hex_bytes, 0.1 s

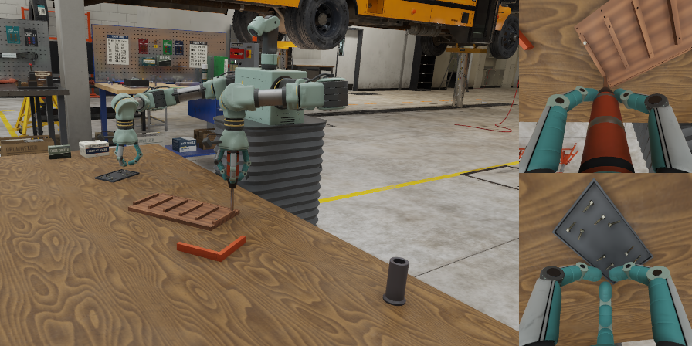R -511 457 1700, 0 100 0, 15 0 99, 14, tips 0 -15 133, 13 7 133, -13 7 132. L -66 373 1291, 0 100 0, -90 0 44, 26, tips 0 22 145, 18 -10 145, -18 -10 145. Base. Camera 502, 1 27 96, 100 -4 0

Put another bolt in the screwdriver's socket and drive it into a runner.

800800800800800800E7C800800800800800800800800800800800800800800800EAC80080080D800800800800800800800800800
